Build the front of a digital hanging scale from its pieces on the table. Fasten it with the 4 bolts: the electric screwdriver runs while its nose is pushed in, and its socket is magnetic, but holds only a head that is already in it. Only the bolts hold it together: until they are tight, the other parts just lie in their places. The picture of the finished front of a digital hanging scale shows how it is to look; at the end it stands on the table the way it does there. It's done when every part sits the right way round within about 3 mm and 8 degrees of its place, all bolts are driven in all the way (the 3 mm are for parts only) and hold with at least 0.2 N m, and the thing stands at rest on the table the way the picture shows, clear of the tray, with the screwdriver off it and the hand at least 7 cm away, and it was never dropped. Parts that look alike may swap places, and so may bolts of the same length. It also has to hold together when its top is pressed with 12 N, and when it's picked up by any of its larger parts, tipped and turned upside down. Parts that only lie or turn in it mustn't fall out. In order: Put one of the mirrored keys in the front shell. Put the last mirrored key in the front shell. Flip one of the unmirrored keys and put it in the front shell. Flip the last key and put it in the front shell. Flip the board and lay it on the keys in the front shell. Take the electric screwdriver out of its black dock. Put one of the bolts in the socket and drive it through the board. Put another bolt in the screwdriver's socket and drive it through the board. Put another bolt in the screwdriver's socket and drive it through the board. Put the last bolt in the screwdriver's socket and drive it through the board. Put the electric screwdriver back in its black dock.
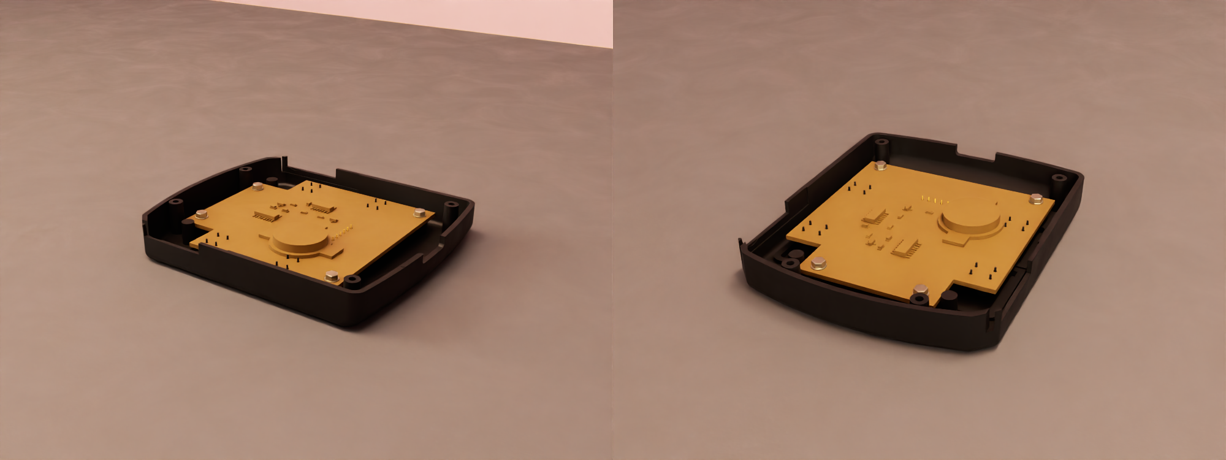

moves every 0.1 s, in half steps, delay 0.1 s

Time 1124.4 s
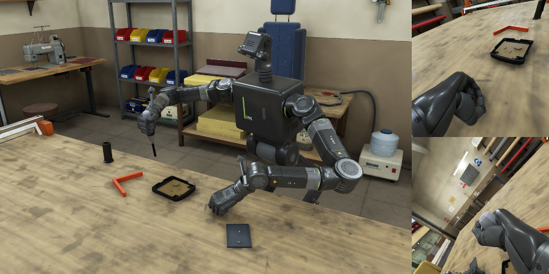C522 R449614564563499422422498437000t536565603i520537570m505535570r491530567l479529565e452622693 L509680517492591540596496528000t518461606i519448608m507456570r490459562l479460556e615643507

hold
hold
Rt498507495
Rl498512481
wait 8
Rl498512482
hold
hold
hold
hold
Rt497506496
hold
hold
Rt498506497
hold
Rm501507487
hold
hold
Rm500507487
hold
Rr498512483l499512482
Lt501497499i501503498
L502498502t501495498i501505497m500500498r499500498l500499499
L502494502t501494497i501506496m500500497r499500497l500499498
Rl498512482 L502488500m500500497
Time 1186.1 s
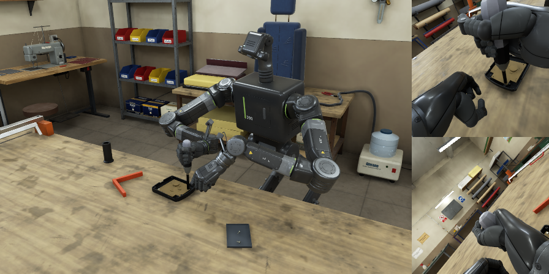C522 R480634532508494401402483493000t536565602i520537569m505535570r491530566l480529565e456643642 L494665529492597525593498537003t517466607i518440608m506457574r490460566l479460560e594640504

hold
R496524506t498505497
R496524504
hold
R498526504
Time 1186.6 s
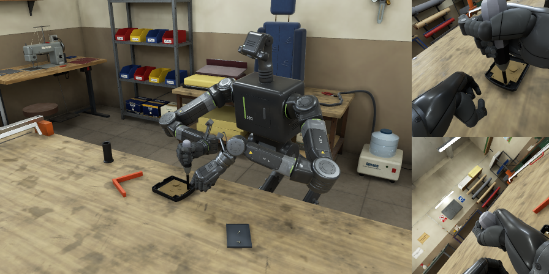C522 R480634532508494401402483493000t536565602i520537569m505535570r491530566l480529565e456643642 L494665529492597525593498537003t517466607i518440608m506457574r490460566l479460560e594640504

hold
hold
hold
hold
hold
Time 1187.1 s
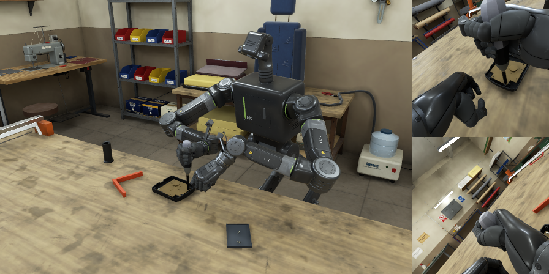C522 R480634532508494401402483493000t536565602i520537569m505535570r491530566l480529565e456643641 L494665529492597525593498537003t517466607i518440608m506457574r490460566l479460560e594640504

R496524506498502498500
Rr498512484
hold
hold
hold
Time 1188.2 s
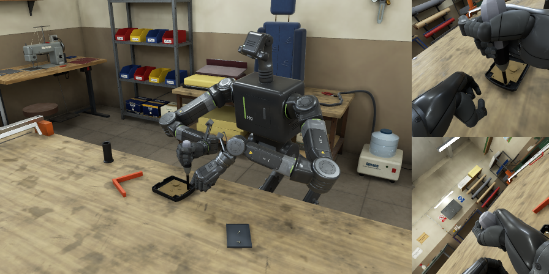C522 R480634532508494401402483493000t536565602i520537569m505535570r491530566l480529565e456643641 L494665529492597525593498537003t517466607i518440608m506457574r490460566l479461560e594640504

Rl497511481
hold
Rt498505498
Rl498512481
hold
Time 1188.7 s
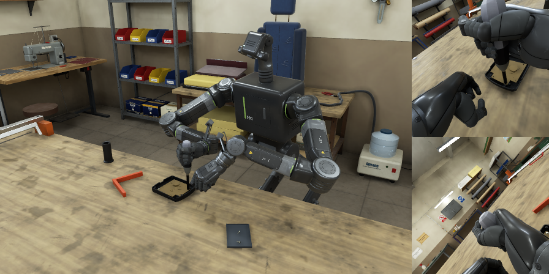C522 R480634532508494401402483493000t536565602i520537569m505535570r491530566l479529565e456643641 L494665529492597525593498537003t517466607i518440608m506457574r490460566l479460560e594640504

Ri500509485
hold
hold
Rt498505496
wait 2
Rt498505497
Ri501509486
R498520506
R498514506
R498506506m500508488
R498496506
R491488511496502494500
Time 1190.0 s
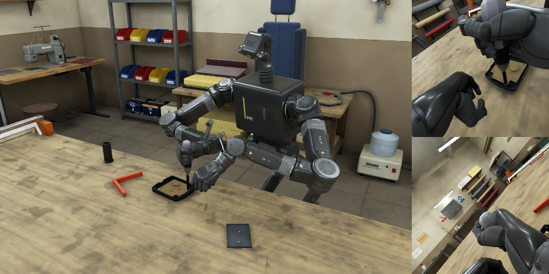C522 R480634532508494401402483493000t536565602i520537569m505535570r491530566l480529565e456643641 L494665529492597525593498537003t517466607i518440608m506457574r490460566l479460560e594640504

R479484519491502487500l499512482
R464486526486500477500e492500532
R454488529482500471500
R448494533480500467500i502509485l498512482
R448504533480500465500
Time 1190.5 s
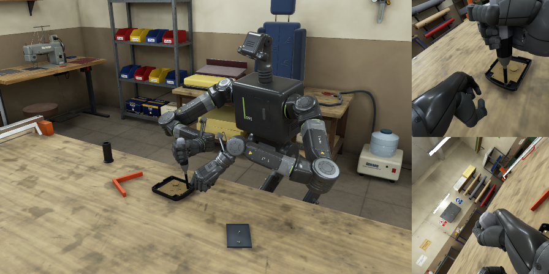C522 R474631536506485401400496494000t535565602i519537570m505535570r491530566l479529565e455643647 L494665529492597525593498537003t517466607i518440608m506457574r490460566l479460560e594640504

R454504531482500469500e497506542
R466496522487500479500
R483480513495500488500
R496466506
R500456502t498505498
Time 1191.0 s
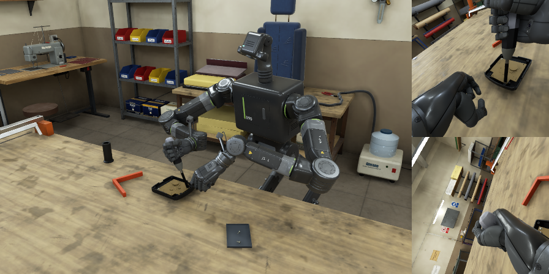C522 R464630542502471404402516493000t536565602i520537569m505535570r491530566l479529565e454645655 L494665529492597525593498537003t517466607i518440608m506457574r490460566l479460560e594640504

R502458502
R502466502
hold
hold
Rt498506496
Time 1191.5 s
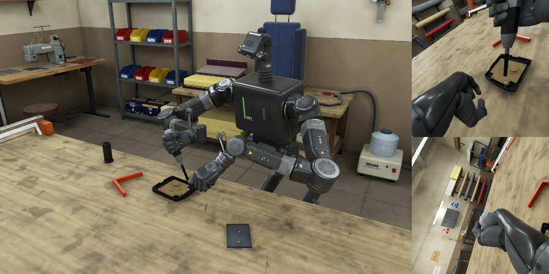C522 R464622542502471404402517493000t536565603i520537569m505535570r491530566l479529565e452641654 L494665529492597525593498537003t517466607i518440608m506457574r490460566l479461560e594640504

Rm500507487
R500498500500500500500
hold
Rr499512484
R502496502
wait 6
Rt498506496
Ri501509486
hold
hold
Rt499506496
hold
hold
hold
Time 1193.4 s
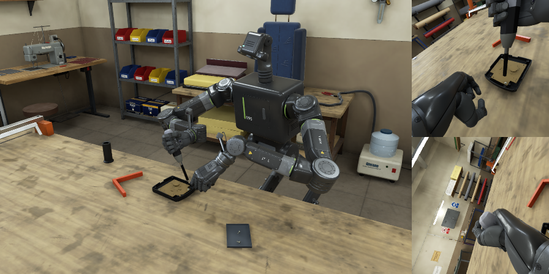C522 R464623542502471404402517493000t536565602i520537570m505535570r491530566l479529565e453642654 L494665529492597525593498537003t517466607i518440608m506457574r490460566l479460560e594640504

hold
Ri502509486
hold
hold
hold
hold
hold
hold
hold
Rt498506497
Rm499508487
hold
hold
Rl498512483
hold
hold
hold
hold
Rm500508487
hold
hold
Rt497506496
hold
Ri501509485
hold
hold
hold
hold
hold
hold
hold
Rt499506496
hold
Rl499512482
Rm500507487
Rr498512485
Rl498512482
hold
hold
hold
hold
hold
Rt498505497
hold
Rr499512484
hold
Rm501508487
Ri502508485
hold
hold
hold
Rm500507487
hold
hold
hold
Rm499508487
hold
hold
hold
hold
hold
hold
hold
hold
Rr498512484
hold
hold
hold
Rm500508487
Ri501509485
hold
hold
hold
Rr499512484
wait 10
Rl497511482 L502496500
R498494502500498502500 L509492493500502500500
R494488502498496504500 L517488483502506500500
R488480503496490506500l498512482 L530482466502512502500
R486472505495486508500m501508487 L541480451504516502500
R481466509495482510500 L555482434504520500500
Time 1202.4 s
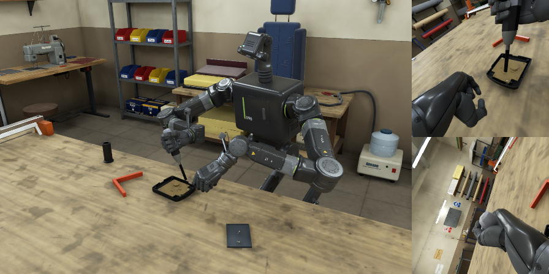C522 R463621542505469405402515490000t536565602i520537570m505535570r491530566l479529565e452641656 L496663526493596526594498533003t517466607i518440608m506457574r490460566l479460560e598638503

R481462511495478514500l498512482e485466543 L563484422506522500500
R479462513495474514500 L570488421506524500500
R479466517499472516500 L571490423506526500500
R476470522501472516500m500508487 L572494421506526500500
R476478526505474516500l499512482 L570496415506526500500
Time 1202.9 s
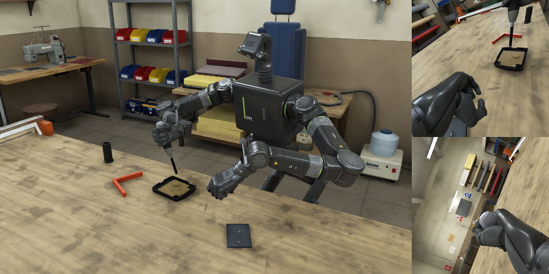C522 R459613544526467409404504471000t536565602i520537569m506535570r491530566l479529565e449634666 L511660508497595531599498515003t517466607i518440608m506457574r490460566l479460560e614632502

R478484533509474515500 L572498411506526498500
R479488537513474515500m499508487 L572500411506526498500
R479490541515474515500l498512482 L570502411506526498500
R479496545519476515500 L568504410504526498500
R479500547521480513500i502508485 L566508414504526498500
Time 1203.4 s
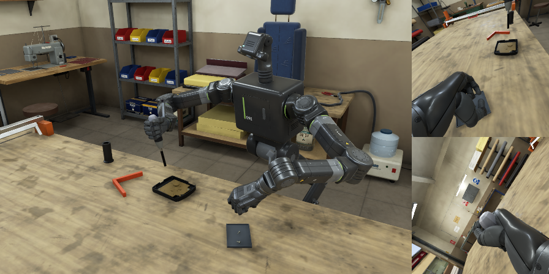C522 R455611551546476415412496453000t536565602i520537569m506535570r491530566l479529565e449628680 L527660489504593536600497496003t517466607i518440608m506457574r490460566l479460560e618630502

R481502549521482511500 L566514420504524498500
R483504543519484509500 L557520430504522496500
R486504535518488507500 L546524443502520496500
R488502525512492505500 L531524462502514496500
R493500516508496503500 L520518477500510498500
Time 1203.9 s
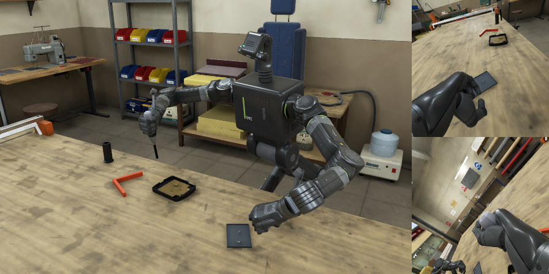C522 R450613562561495421421497439000t536565602i520537569m505535570r491530566l479529565e451622691 L543665469513592538597497475003t517466607i518440608m506457574r490460566l479460560e609629500

R497502510504498502500 L511508491
hold
hold
R500496502502500502500r498512484
hold
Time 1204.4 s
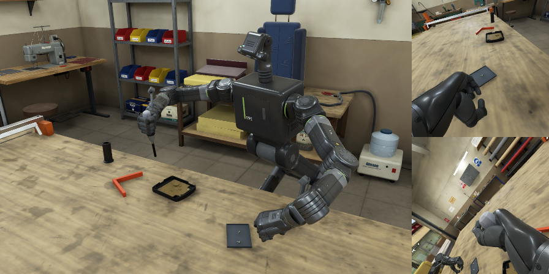C522 R449613564563498422422498437000t536565602i520537569m505535570r491530566l479529565e451621692 L545667465515591538596496471003t517466607i518440608m506457574r490460566l479460560e606629500

hold
hold
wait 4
B499502497
B495508488
B489517473
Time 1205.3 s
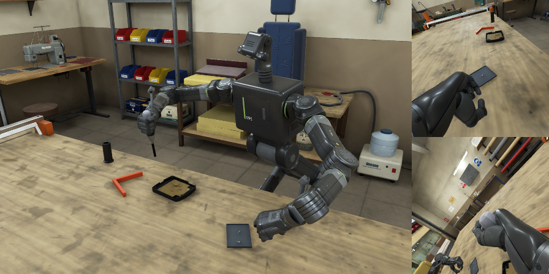C522 R449613564563499422422498437000t536565602i520537569m505535570r491530566l479529565e452620692 L545667465515591538596496471003t517466607i518440608m506457574r490460566l479460560e606629500

B483526457
Rm500508487r499512484 B479535444
B475543434
B473547427
B472549423
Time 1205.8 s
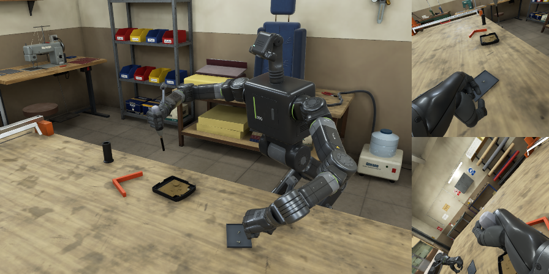C522 R456613579550499413413498450000t536565602i520537569m505535570r491530566l479529565e479620706 L535667467521591535590496456003t517466607i518440608m506457574r490460566l479460560e601629491

B472549423
R500498500 B473546428
B475542434
B479535444
B484526457
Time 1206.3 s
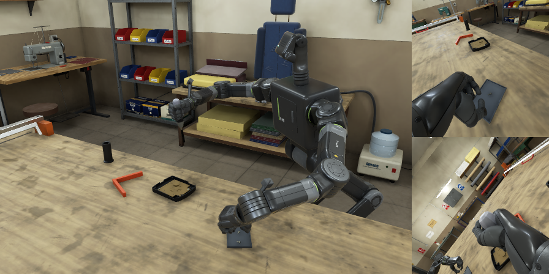C522 R473613601525499403403498475000t536565602i520537569m506535570r491530566l479529565e527620717 L520667472529591528575496434003t517466607i518440608m506457574r490460566l479460560e589629479

Rl498511482 B490517472
hold
Ri501509486
hold
hold
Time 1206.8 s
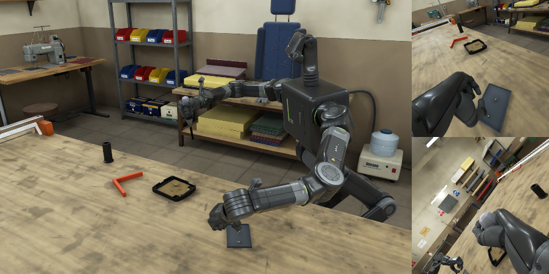C522 R479613607517499401401498483000t536565602i520537569m506535570r491530566l479529565e544621718 L515667474532591526569496428003t517466607i518440608m506457574r490460566l479460560e584629475

hold
Rl498512482
hold
hold
hold
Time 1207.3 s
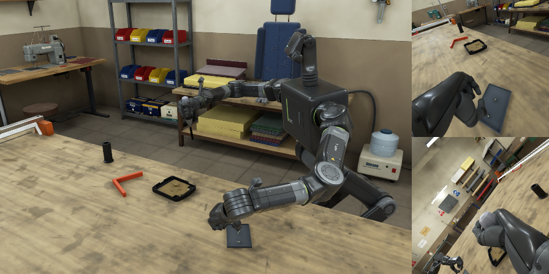C522 R479613607517499401401498483000t535565602i520537570m506535570r491530566l479529565e543620718 L515667474532591526570496428003t517466607i518440608m506457574r490460566l479460560e585629475

hold
hold
hold
Rr498512484
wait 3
Rl499512482 L506506502
L508514503
L510520503
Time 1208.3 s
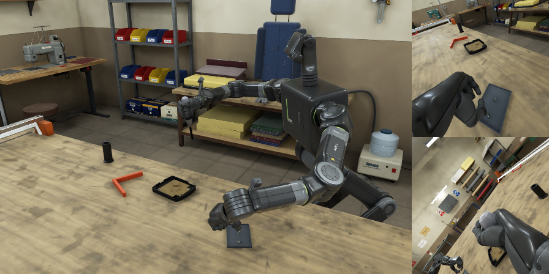C522 R479613607517499401401498483000t535565602i520537569m506535570r491530566l479529565e543620718 L515668475532591525569496428003t517466607i518440608m506457574r490460566l479460560e585629475

Rm500508488 L508520503
L508520505
Rr499512484 L508518505
Rl498512482 L506510502
hold
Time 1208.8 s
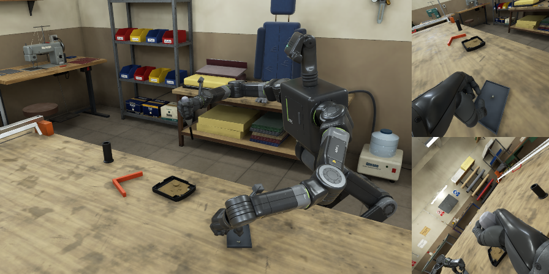C522 R479613607517499401401498483000t535565602i520537569m506535570r491530566l479529565e543620718 L517673475532591526569496428003t517466607i518440608m506457574r490460566l479460560e587631475

Ri502508485
L502498502
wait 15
Rr498512485
hold
hold
hold
hold
hold
hold
Rm499508487
hold
Rr499512485
hold
hold
Ri501509486
hold
hold
hold
hold
Rm500508488 L506500504
L509502509
L515508513500498500500
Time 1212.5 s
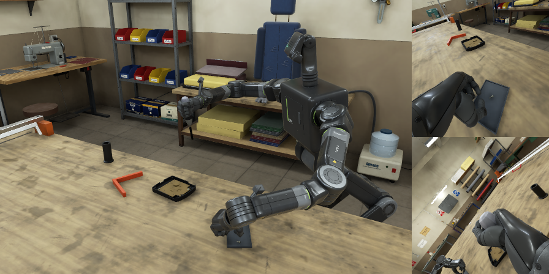C522 R479613607517499401401498483000t535565602i520537569m505535570r491530566l479529565e543620718 L517674476532591525569496428003t517466607i518440608m506457574r490460566l479460560e587632475

L521512515
L521516517
L517516515500498500500
L509514511
L506510504
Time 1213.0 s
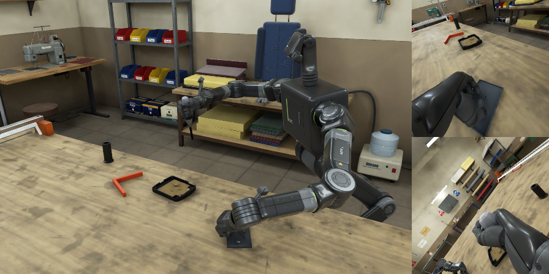C522 R479613607517499401401498483000t535565602i520537569m505535570r491530566l479529565e543620718 L521678479532591526570496429003t517466607i518440608m506457574r490460566l479460560e594634473

L502504500
hold
Rt499505497
Ri502509486
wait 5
Rm500508487 L502498502
L502500502
L502502504
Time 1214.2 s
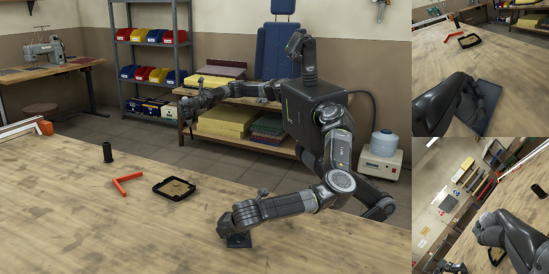C522 R479613607517499401401498483000t536565602i520537569m505535569r491530566l479529565e543620718 L521679479531591526571496429003t517466607i518440608m506457574r490460566l479460560e594635473

hold
L500500504
L502500502
L502502502
L504502502
L502498500
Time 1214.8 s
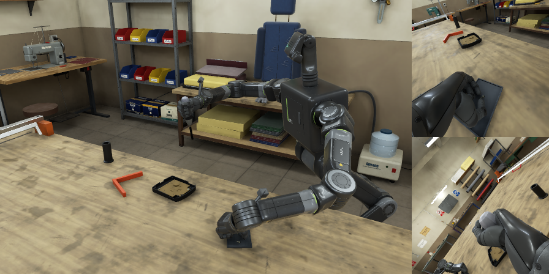C522 R479613607517499401401498483000t536565602i520537569m505535569r491530566l479529565e543620718 L521680480531591526571496429003t517466606i518440607m506457574r490460566l479460560e594635473

Rt498506497
Lt500501500
Li499499500
Li499499501
Rm500508488
hold
L502498502
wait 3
Li499499500
Lt500498500i500502500
L502500502t500495500i501505500
hold
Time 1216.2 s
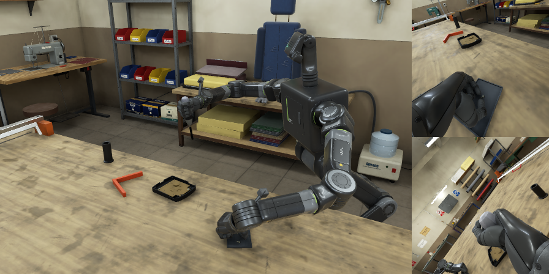C522 R479613607517499401401498483000t536565602i520537569m506535570r491530566l479529565e543620718 L521680480531591526571496429002t518465606i518441608m506457574r490460566l479460560e594635473

Li500505500
Li500505500
Rt497506496i501508485r498512485 Lt500499500
Lt500497500
Lt500496500
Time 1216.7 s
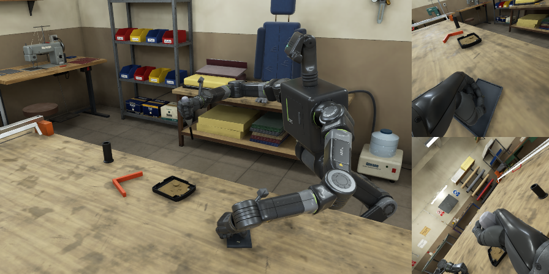C522 R479613607517499401401498483000t535565602i520537569m506535570r491530566l479529565e543620718 L521680480531591526571496429000t518461606i519448608m506457574r490460566l479460560e594635474

Lt500499499i500502499m500500499l500500499
Lm500500498r500500498l500500498
Lm500500497r500500497l500500497
R502496500 Lm500500497
Rt498505496r499512485 Lr500499498l500500498
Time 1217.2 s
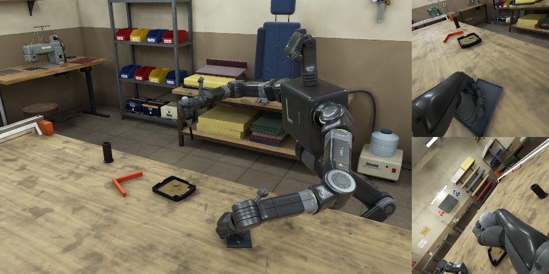C522 R479613607517499401401498483000t535565602i520537569m506535570r491530566l479529565e543620718 L521680480531591526571496429000t518461606i519448608m506457571r490460563l479460557e594635474

Lm500500498
hold
Rt499505497 Lr500500499
hold
hold
hold
hold
Ri502509486
hold
hold
hold
hold
hold
Rt498505498
hold
hold
Rt498505497
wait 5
Rt498505496
hold
hold
hold
Rm499508487
hold
hold
L502496500t501496498i501504497m500499499r500499499l500499499
L502494498t501495498i501505497m500500497r500500497l501499498
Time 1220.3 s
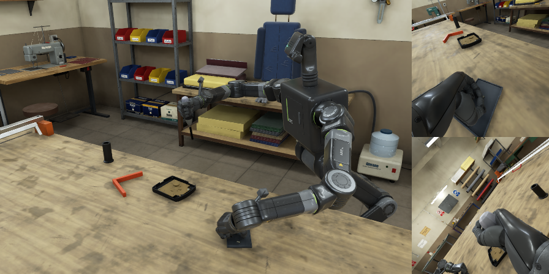C522 R479613607517499401401498483000t535566601i520537569m505535569r491530566l479529565e543620718 L521680480531591526571496429000t518461606i519448608m506457569r490459561l479460556e594635474

Rt498505498 L502488498i501506497r500500497l501499498
L500480498m500500497r500499497l500499498
L496474494t500494497m500500497l500500498
L493472489r500499498l500499498
Rm500508488 L491474489m500499498
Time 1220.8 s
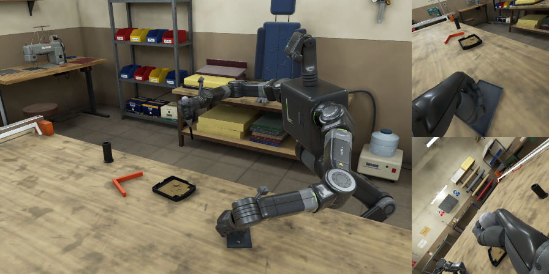C522 R479613607517499401401498483000t536565602i520537569m505535569r491530566l479529565e543620718 L521676479531591526571496429000t518461606i519449608m506456565r490458558l479459552e594634473

L492480493r499499498
hold
Rr498512485
Rt499505497
hold
hold
Ri501509485
hold
hold
Rr499512485
hold
Rt498506496
hold
hold
hold
hold
hold
Rt498505497
hold
hold
hold
hold
hold
hold
Rm500508487
Ri502509486
hold
hold
hold
hold
hold
hold
hold
hold
Rm500508488
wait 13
L502496500
R502496500 L502492502502498498500
